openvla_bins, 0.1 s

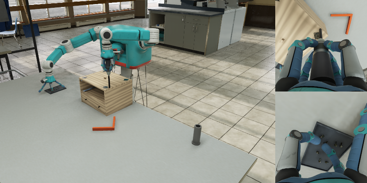R -692 -10 1913, 2 92 39, -44 -34 83, 8, tips 0 -11 111, 93 0 111, 0 11 111, -96 0 109. L -180 -142 1471, 2 91 41, 72 28 -63, 22, tips 0 16 122, 17 0 122, 0 -20 122, -19 0 122. Base. Camera 1588, 0 -90 -43

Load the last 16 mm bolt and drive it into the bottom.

128 131 129 126 128 128 17 128 128 128 128 128 128 128 128 128 128 128 128 128 128 128 128 128 128 16 128 128 128 128 128 128 128 128 128 128 128 128 128 128 128
